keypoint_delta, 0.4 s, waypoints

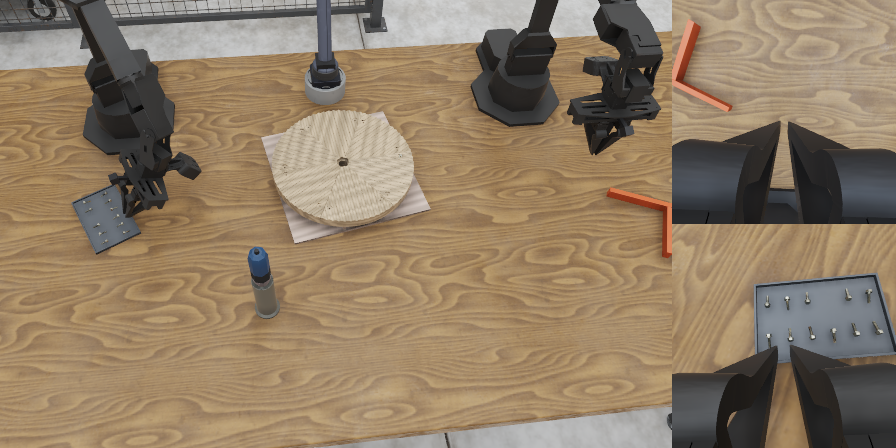R -399 941 638, -43 85 -29, -53 1 85, 10. L 504 788 692, 1 100 -9, -99 0 -10, 6. Camera 1744, 2 84 55, 100 -2 0

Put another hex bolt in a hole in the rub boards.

R493504502 L501500499493500500502501502
